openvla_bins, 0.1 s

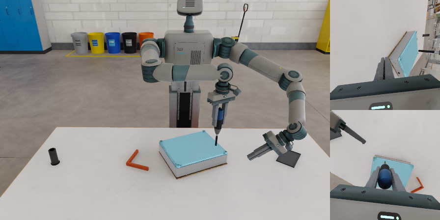R 262 62 1213, 0 88 47, -89 21 -40, 37. L 446 245 1287, -72 56 41, -69 -65 -31, 2. Base. Camera 896, -1 -89 -46

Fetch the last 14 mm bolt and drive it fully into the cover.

129 131 121 128 128 128 1 120 129 125 145 112 125 8 128 128 128
